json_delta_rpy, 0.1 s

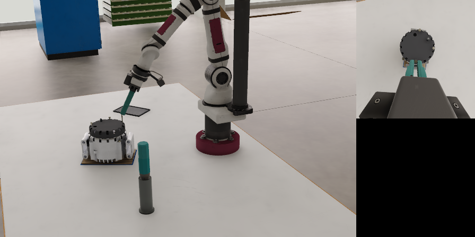R 353 -50 947, 42 -13 -90, -35 -94 -2, 8. Camera 748 1583 1561, -32 -87 -36, -93 36 -2

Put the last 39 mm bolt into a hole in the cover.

{"arm": {"position": {"x": 0.0, "y": 0.0, "z": -2.0}, "grip": 0.00}}
